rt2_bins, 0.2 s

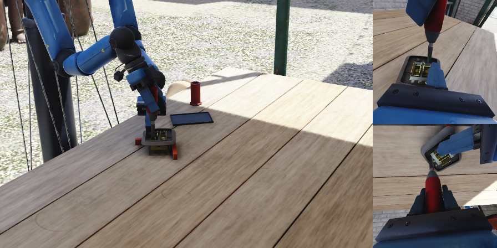R 636 -277 171, 49 6 -87, -17 99 -2, 38. L 579 -249 77, 45 -80 -39, -87 -49 0, 0. Base. Camera 1514 -1475 740, -50 77 -39, 84 54 -2

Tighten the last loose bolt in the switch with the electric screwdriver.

0 128 128 130 128 128 133 179 128 128 128 128 128 128 255 128 128 128
